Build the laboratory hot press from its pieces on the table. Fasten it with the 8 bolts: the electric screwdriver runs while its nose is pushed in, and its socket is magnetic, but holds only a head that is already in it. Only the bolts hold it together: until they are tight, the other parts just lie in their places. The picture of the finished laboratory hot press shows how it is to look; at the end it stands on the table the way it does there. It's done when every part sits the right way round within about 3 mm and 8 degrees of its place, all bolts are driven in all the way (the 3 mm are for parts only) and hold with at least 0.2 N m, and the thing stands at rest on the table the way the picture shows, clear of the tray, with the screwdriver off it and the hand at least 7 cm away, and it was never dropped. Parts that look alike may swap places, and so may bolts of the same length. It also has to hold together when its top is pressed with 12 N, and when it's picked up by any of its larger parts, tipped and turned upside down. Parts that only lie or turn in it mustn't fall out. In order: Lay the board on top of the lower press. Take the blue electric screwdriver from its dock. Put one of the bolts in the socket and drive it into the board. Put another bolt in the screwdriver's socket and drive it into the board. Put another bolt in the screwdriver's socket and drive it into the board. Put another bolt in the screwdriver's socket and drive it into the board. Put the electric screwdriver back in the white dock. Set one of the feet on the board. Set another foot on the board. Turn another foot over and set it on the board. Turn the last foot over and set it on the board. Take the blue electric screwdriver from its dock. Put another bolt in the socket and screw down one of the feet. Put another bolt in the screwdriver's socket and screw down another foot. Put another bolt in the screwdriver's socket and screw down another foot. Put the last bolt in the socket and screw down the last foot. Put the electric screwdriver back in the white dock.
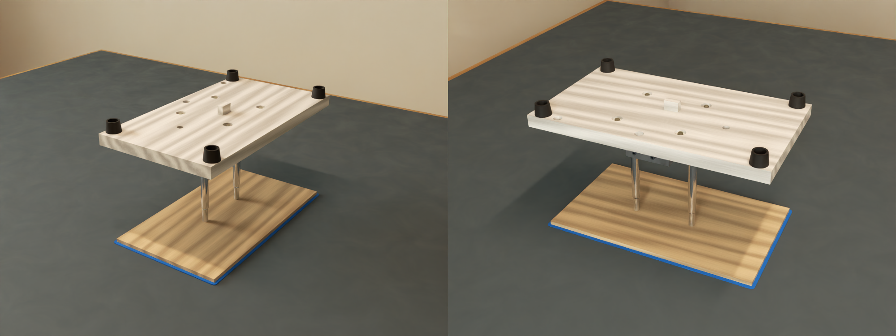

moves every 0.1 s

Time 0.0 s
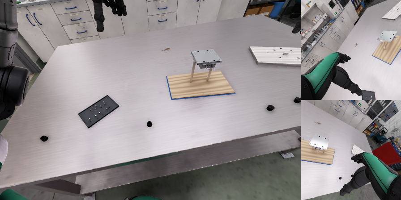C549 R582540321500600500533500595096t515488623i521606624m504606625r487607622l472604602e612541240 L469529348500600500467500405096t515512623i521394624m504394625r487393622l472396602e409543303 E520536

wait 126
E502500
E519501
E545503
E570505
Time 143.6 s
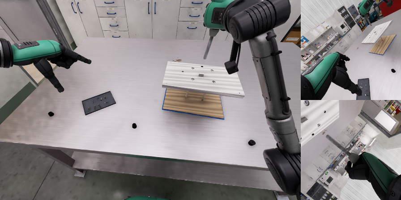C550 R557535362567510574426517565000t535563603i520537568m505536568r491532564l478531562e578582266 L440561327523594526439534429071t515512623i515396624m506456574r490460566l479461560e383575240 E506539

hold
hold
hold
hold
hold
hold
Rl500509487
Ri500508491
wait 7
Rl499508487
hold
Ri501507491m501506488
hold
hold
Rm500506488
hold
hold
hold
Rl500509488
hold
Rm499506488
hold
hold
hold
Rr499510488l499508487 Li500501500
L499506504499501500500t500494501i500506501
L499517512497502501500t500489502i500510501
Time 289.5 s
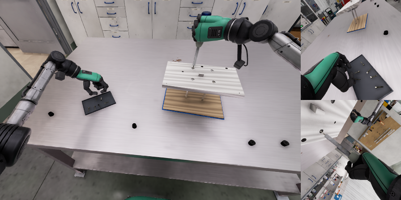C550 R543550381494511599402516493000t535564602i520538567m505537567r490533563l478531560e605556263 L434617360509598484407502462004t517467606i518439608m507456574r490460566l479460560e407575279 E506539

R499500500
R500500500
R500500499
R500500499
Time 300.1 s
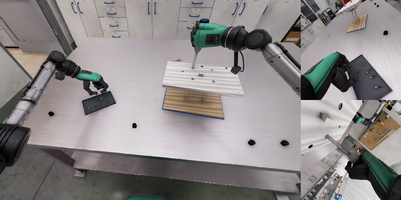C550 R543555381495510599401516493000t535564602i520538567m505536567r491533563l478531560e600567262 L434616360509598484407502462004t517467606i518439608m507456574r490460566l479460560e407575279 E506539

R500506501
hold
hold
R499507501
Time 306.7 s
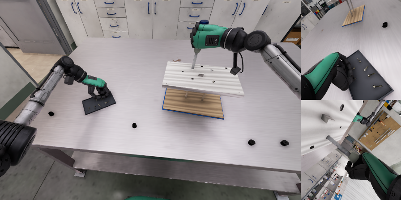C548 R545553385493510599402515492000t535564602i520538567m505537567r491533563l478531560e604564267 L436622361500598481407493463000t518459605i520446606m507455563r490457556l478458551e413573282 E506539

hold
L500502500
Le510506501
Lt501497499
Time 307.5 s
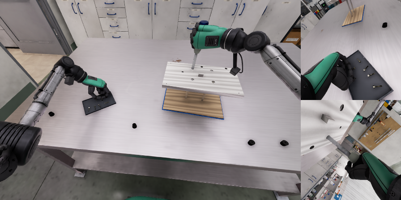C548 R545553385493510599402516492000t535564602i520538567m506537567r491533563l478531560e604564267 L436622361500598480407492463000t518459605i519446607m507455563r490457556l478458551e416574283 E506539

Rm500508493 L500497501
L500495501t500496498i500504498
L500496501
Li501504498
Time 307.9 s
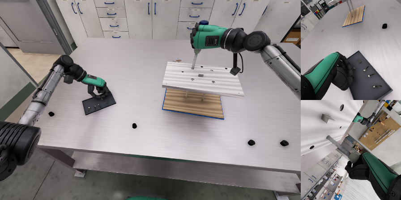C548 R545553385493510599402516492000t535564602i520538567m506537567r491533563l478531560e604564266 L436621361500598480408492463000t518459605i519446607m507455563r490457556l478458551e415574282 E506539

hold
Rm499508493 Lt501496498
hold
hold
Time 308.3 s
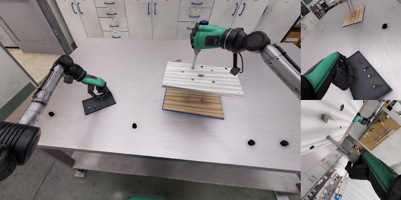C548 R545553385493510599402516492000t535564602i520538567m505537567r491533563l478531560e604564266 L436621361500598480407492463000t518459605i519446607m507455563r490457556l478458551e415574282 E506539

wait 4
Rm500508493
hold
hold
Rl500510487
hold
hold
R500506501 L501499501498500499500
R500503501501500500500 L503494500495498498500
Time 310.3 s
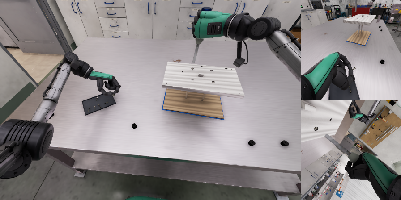C550 R542546381501510599401516500000t535564602i520538567m505537567r491533563l479531560e601563264 L455611352532580449415501448000t518459606i519446607m507455563r490457556l478458551e418578283 E506539

R490476487501515502500 L525489491486495489500
R489480483502517504500 L525490491485496490500
R489485481502518505500 L525491491484496490500
R487489480502518505500i500506490l499510489 L524492492484496491500
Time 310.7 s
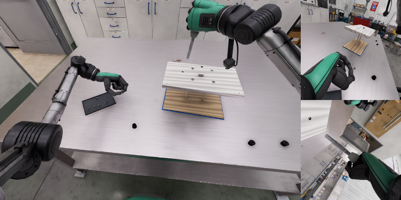C550 R539538373525508597403510524000t535564602i520538567m505537567r491533563l479531560e598566265 L466606347546561436418501442000t518459606i519446607m507455563r490457556l478458551e423580283 E506539

R484492478502518505500 L523492492484497492500
R482496477502518505500 L523491492483497492500
R480499476501518506500 L523491491483497492500
R480502476500518506500 L523491491483497492500t500497498
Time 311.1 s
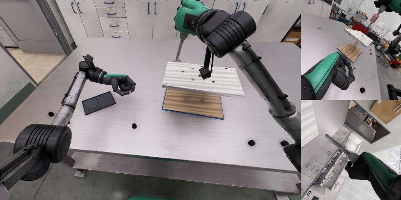C550 R532537364547509588412501547000t535564602i520538567m505537567r491533562l478531560e587575267 L476602344555538426421495439000t518459606i519446607m507455563r490457556l478458551e429583282 E506539

R480502477498518506500 L523491491483497493500
R479505479497518505500 L523492492484497493500
R478507480496518505500 L522492492485496493500i501505497e505510492
R479511481494517505500e466497514 L519493492487496493500e499510490
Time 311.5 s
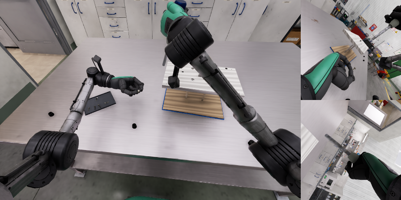C550 R524539354567516573427497568000t535564602i520538567m505537567r491533562l478531560e571579272 L486597340561515423423489437000t518459606i519446607m507455563r490457556l478458551e433587280 E506539

R481514482493517505500e472492514 L515494493489497494500
R484518484493517504500r498511492 L512496495492498495500e499507493
R486522485493517504500 L509497497495498496500
R486527485494517504500 L504498499
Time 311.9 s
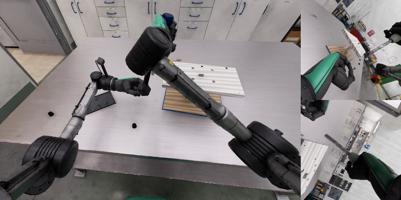C550 R518548347581526553445500584000t535564602i520538567m505537567r490533563l478531560e559577276 L491595338564503424424487436000t518459606i520446607m507455563r490457556l478458551e432589276 E506539

R487529486495516504500
R490525488496513503500e481501499
R494519491497510502500i501506491e490497501
R496514495498507502500
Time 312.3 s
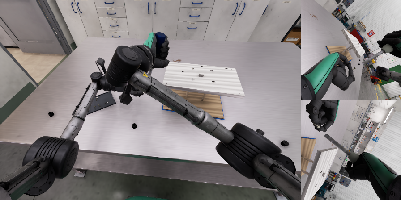C550 R515558342588531536461502592000t535564602i520538567m505537567r490533563l478531560e552578276 L491595338565502424424487436000t518459606i520446607m507455563r490457556l478458551e433590276 E506539

R497512497499504501500
R497511499499502501500
R498508500
hold
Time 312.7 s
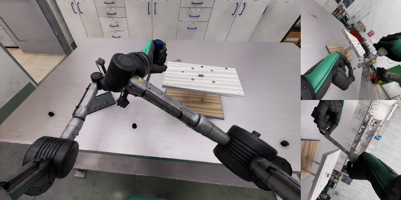C550 R514563342589532534464503593000t535564602i520538567m505537567r490533563l478531560e550579275 L491595338565503424424487436000t518459606i520446607m507455563r490457556l478458551e433590276 E506539

Rr499510491
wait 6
Rm500508494
hold
hold
hold
Ri500507491
Rr499511492
hold
Rm500508493
hold
hold
hold
hold
hold
Rr499510491
Ri501506491
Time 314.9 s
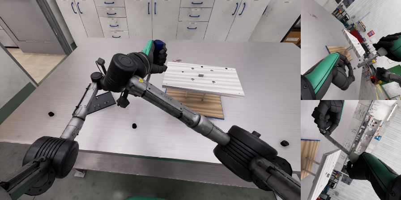C550 R514563342588532534464503593000t535564602i520538567m506537567r491533563l478531560e550579275 L491595338565503424424487436000t518459606i520446607m507455563r490457556l478458551e433590276 E506539

Rl499511489 Lt501497499
hold
hold
hold
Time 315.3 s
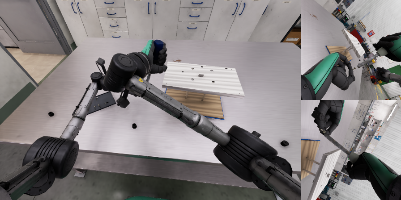C550 R514563342588532534464503593000t535564602i520538567m506537567r491533563l478532560e550579275 L491595338565503424424487436000t519459606i520447607m507455563r490457556l478458551e433590276 E506539

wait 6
R499500500
R499501500e503497503
R498501500
R498501500l499510489
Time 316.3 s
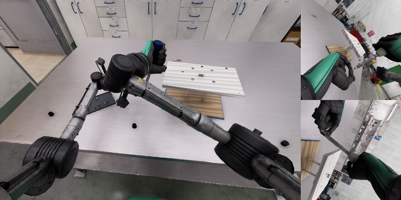C550 R514563342589532534464503593000t535564602i520538567m506537567r491533563l478532560e551578275 L491595338565503424424487436000t519459606i520447607m507455563r490457556l478458551e433590276 E506539

R497501500
R498501501
R498500501
R499500500m499508493
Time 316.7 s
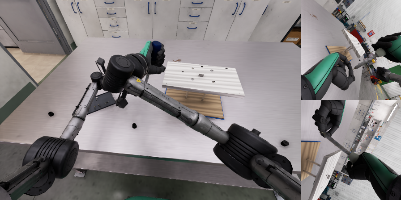C550 R513564342588532534464503593000t535564602i520538567m506537567r491533563l478531560e550578275 L491595338565503424424487436000t519459606i520447607m507455563r490457556l478458551e433590276 E506539

R499500499r498510491
R500501499
R499501500500499501500
R499501501501498501500
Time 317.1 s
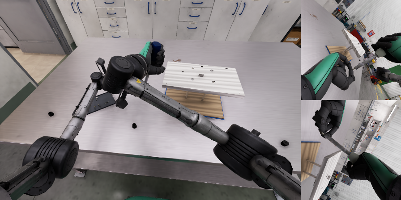C550 R512564343588533535463502593000t535564602i520538567m505537567r490533563l478532560e550579275 L491595338565503424424487436000t518459606i520447607m507455563r490457556l478458551e433590276 E506539

R500500501501497500500
R500499501501494500500
R499499502502492500500
R499499503503490500500
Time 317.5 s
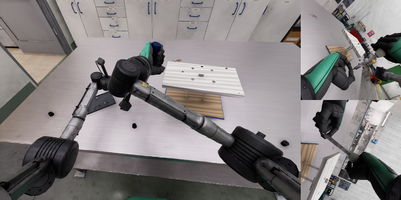C550 R512564344585532542456501590000t535564602i520538567m505537567r490533562l478532560e553580274 L491595338565503424425487436000t518459606i520447607m507455563r490457556l478458551e433590276 E506539

R498499504503488500500l500510489
R498499505504486500500m500507492e522502497
R497499506504485500500i500506490
R497498506504483499500r499511492
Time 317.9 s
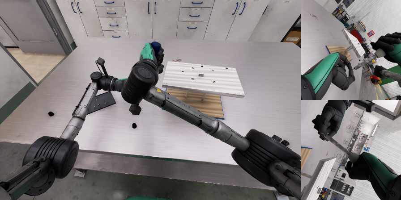C550 R510564347574528562437496577000t535564602i520538567m505536567r490533562l478532560e562581273 L491595338565503424425487436000t518460606i520447607m507455563r490457556l478458551e433590276 E506539

R497498505505483499500
R496498505505483500500
R495498505504483500500m500508493
R495498505504483500500
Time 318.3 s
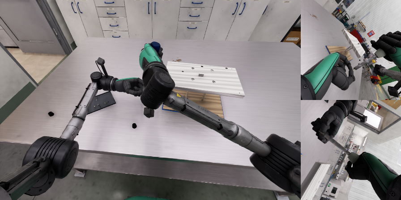C550 R508563350556522580419492559000t535564602i520538567m505536567r491533563l478532560e572581269 L491595338565503424425487436000t519460606i520447607m507455563r490457556l478458551e433590276 E506539

R495498504505482500500
R495498504505482500500l500510488
R495498503504483500500r499510491 Lt500496498
R494498503504483499500 Lt500495498
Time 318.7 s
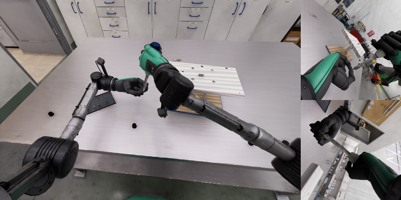C550 R504562352534516593407490536000t535564602i520538567m505536567r491533562l478532560e582580266 L491595338565503424425487436000t518460606i520447607m507455563r490457556l478458551e433590276 E506539

R493498503505483499500
R494498502504483500500i501507491
R494498502504484500500m501508494
R495498501504486500500l499510489 Lt501495497
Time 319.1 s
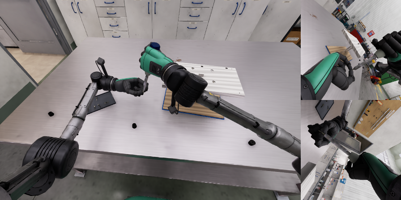C550 R501561353511509599401489512000t535564602i520538567m506537567r491533562l478532560e591576264 L491595338565503424425487436000t518460607i520447607m507455563r490457556l478458551e433590276 E506539

R495498501503487500500
R496498500502490500500
R497498500501493500500
R498499500501495500500m499508493
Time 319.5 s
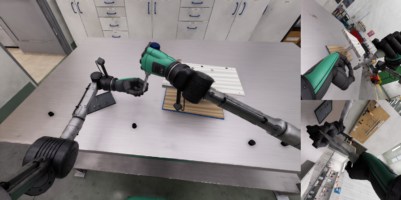C550 R499561353498506600401490499000t535564602i520538567m506537567r491533562l478531560e595573263 L491595338565503424424487436000t518460607i520447607m507455563r490457556l478458551e433590276 E506539

R499499500500496500500
hold
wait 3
R500499499500500500500
Rm500508494
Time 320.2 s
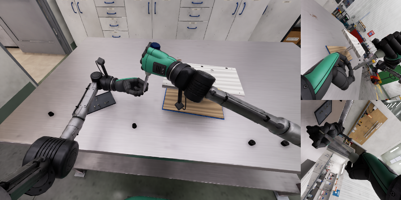C550 R499561353496506600401490496000t535564602i520538567m505537567r491533562l478531560e596571263 L491595338565503424424487436000t518460607i520447607m507455563r490457556l478458551e433590276 E506539

Rr499511492
R500499500
Ri500506491
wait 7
Rm500508493r499510491
hold
hold
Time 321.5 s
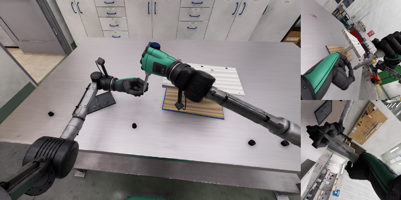C550 R499561354496506600401490496000t535564602i520538567m506537567r491533563l478532560e596572263 L491595338565503424424487436000t518460607i520447607m507455563r490457556l478458551e433590276 E506539

Lt502494497i500504498
hold
hold
Rm499508493
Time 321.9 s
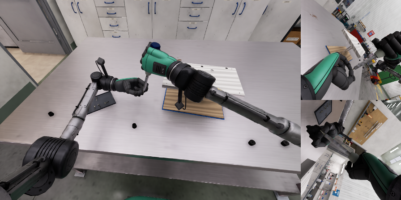C550 R499561354496505600401490496000t535564602i520538567m506537567r491533562l478532560e596571263 L491595338565503424424487436000t519459607i519447607m507455563r490457556l478458551e433590276 E506539

hold
hold
hold
hold
Rm500508493
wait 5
Ri501506491
Lt500494497
hold
R500500499499502500500 Lt500494496
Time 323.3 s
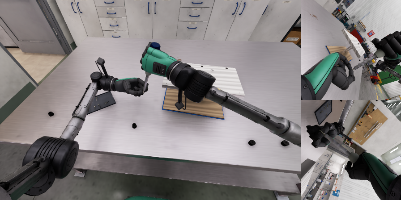C550 R499561354496506600401490496000t535564602i520538567m505537567r491533562l478532560e596571263 L491595338565503424424487436000t518459607i519447607m507455563r490457556l478458551e433590276 E506539

R501500499498504500500
R502500499498506501500
R503500499498508501500
R504501499497510501500
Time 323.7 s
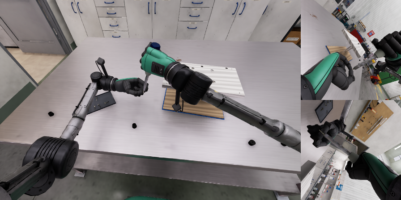C550 R500561353505508600401489506000t535564602i520538567m505537567r491533562l478532560e594574263 L491595338565503424425487436000t518459606i519446607m507455563r490457556l478458551e433590276 E506539

R504501499496512500500l500510488e489507503
R505501498496514500500
R505502497496516501500
R506502497495517501500m500508494
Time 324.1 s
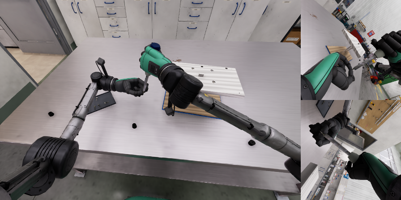C550 R503562353525514596404489527000t535564602i520538567m505537567r491533562l478531560e588578264 L491595338565503424424487436000t518459606i519446608m507455563r490457556l478458551e433590276 E506539

R506502497495518501500
R506502496496518500500r498510492
R505502495495518500500
R505502495495518501500 Lt501495497
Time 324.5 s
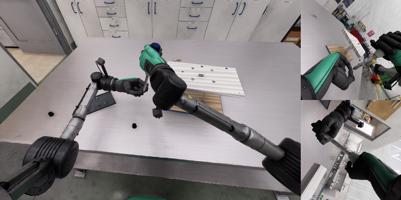C550 R507563351548521585414491551000t535564602i520538567m505537567r490533563l478531560e578581267 L491595338565503424424487436000t518459606i519446608m507455563r490457556l478458551e433590276 E506539

R505502495496518501500e475502509
R505502494496518500500l500510489 Li501505497
R504501494495518500500m500508493
R503501494495517500500
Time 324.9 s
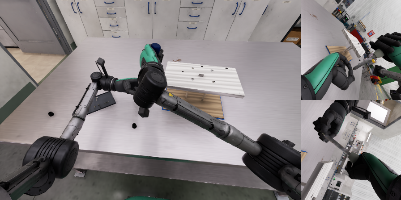C550 R509564348568526568430495571000t535564602i520538567m506537567r490533563l478532560e568582270 L491595338565503424424487436000t518459606i519446608m507455563r490457556l478458551e433590276 E506539

R503501494495517500500i500506491
R503501494495517501500
R503501494496517501500r499510492l499510489
R502500494496515500500
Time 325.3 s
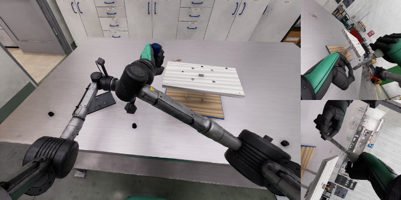C550 R511565345580531551447498585000t535564602i520538567m506537567r490533563l478532560e557581273 L491595338565502424424487436000t518459606i519446608m507455563r490457556l478458551e433590276 E506539

R501500494497513500500
R501500495498510500500
R500500496498507500500
R500500498498505500500e495494505
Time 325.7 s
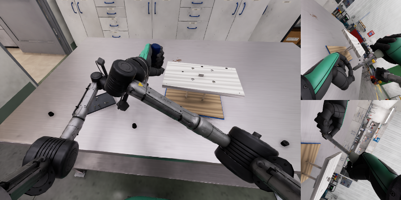C550 R512566343587532536461502592000t535564602i520538567m506537567r490533563l478532560e551580274 L491595338565503424424487436000t518459606i519446608m507455563r490457556l478458551e433590276 E506539

R500499499499504500500
R500499499
Rr500510492
hold
hold
